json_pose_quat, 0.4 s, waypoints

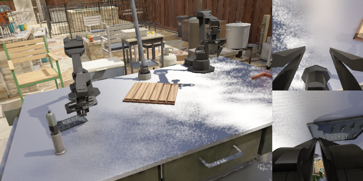R 404 -525 45, -56 -10 -82, 17 -99 0, 6. L 326 350 191, 8 -4 -100, -42 -91 0, 54. Camera 1384 -551 574, -86 29 -41, 35 93 -8
{"right": {"position": [0.404, -0.525, 0.045], "rotation": [0.025, 0.951, 0.081, -0.297], "gripper": 0.006}, "left": {"position": [0.326, 0.350, 0.191], "rotation": [0.009, 0.975, -0.216, 0.042], "gripper": 0.054}}

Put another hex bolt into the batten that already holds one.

{"right": {"position": [0.427, -0.435, 0.056], "rotation": [-0.067, 0.954, 0.234, -0.174], "gripper": 0.001}, "left": {"rotation": [0.010, 0.975, -0.216, 0.042]}}
